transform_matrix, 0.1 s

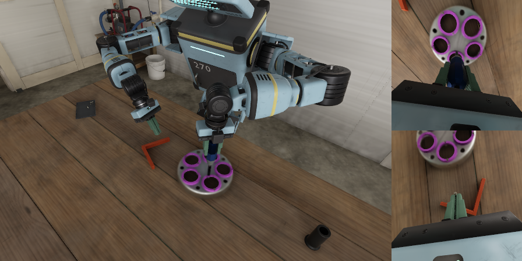R 487 -25 109, 1 51 -86, 100 -1 1, 2. L 506 244 179, 0 0 -100, -71 71 0, 33. Base. Camera 962 460 713, -63 -39 -67, -56 83 4
right matrix: 0.001 1.000 0.011 0.487 0.859 -0.006 0.511 -0.025 0.512 0.009 -0.859 0.109; gripper: 0.002
left matrix: -0.706 -0.708 0.001 0.506 -0.708 0.706 0.000 0.244 -0.001 -0.001 -1.000 0.179; gripper: 0.033
base: 0.000 0.000 0.000

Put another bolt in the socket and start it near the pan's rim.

right matrix: 0.001 1.000 0.010 0.487 0.859 -0.006 0.512 -0.025 0.512 0.008 -0.859 0.109; gripper: 0.000
left matrix: -0.706 -0.708 0.001 0.506 -0.708 0.706 -0.003 0.245 0.001 -0.003 -1.000 0.181; gripper: 0.000
